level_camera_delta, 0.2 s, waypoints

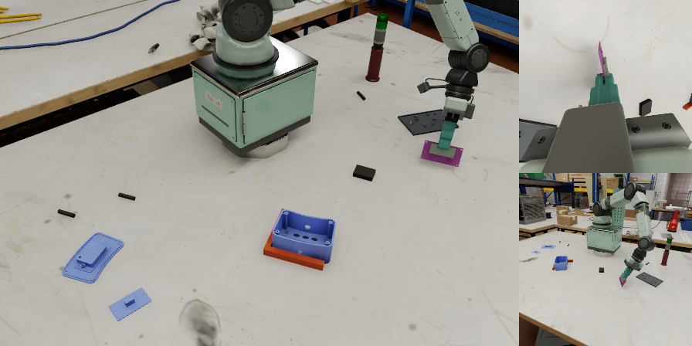R 478 756 1002, -17 90 -41, -34 -44 -83, 1. Camera 816, 0 65 76, 100 0 0

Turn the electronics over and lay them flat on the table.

R477501470547500481502
